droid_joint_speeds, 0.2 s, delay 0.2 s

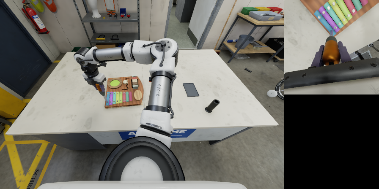R joints 19 106 -99 101 -75 79 99, 678 262 189, 0 -1 -100, -34 -94 1, 34. Torso joints 659. Base. Head 0 52. Camera 245 0 683, 62 0 -79, 0 -100 0

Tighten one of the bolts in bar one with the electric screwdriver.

[0.00, -0.01, -0.01, 0.00, -0.01, -0.01, 0.00, 1.00, 0.000, 0.000, 0.000, 0.00, 0.00, 0.00]
